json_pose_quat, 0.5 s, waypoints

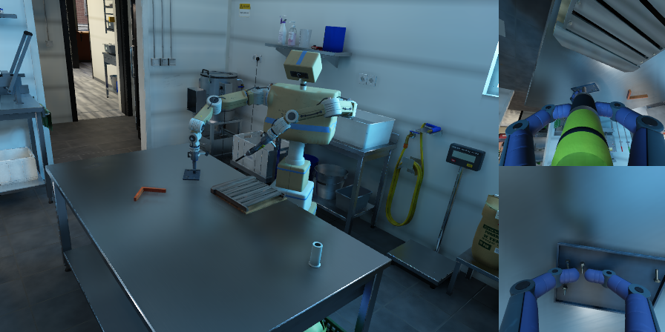R 392 -525 4, -7 -3 -100, 85 52 -7, 6, tips 0 -12 130, 0 11 131. L 393 -160 214, 3 -67 -75, 100 7 -1, 23, tips 0 22 130, 0 -18 130. Base. Camera 2215 508 894, -87 -32 -37, -37 92 7
{"right": {"position": [0.392, -0.525, 0.004], "rotation": [0.022, -0.488, -0.872, 0.027], "gripper": 0.006, "thumb": [0.000, -0.012, 0.130], "index": [0.000, 0.011, 0.131]}, "left": {"position": [0.393, -0.160, 0.214], "rotation": [0.256, 0.636, 0.684, -0.248], "gripper": 0.023, "thumb": [0.000, 0.022, 0.130], "index": [0.000, -0.018, 0.130]}, "base": [0.000, 0.000, 0.000]}

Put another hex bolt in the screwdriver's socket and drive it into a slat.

{"right": {"position": [0.392, -0.523, 0.000], "gripper": 0.001, "thumb": [0.000, -0.007, 0.130], "index": [0.000, 0.007, 0.130]}, "left": {"position": [0.393, -0.159, 0.214], "gripper": 0.008, "thumb": [0.000, 0.002, 0.117], "index": [0.000, 0.010, 0.109]}}
